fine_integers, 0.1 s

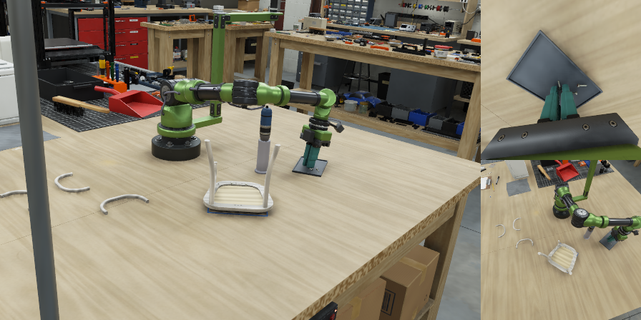R 383 255 17, -4 -17 -98, 98 -20 0, 9. Camera 1208 -1032 596, -62 70 -36, 73 68 6
38314,25541,1729,23467,19122,-2090,912

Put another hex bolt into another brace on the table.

38311,25552,1731,23467,19119,-2104,35
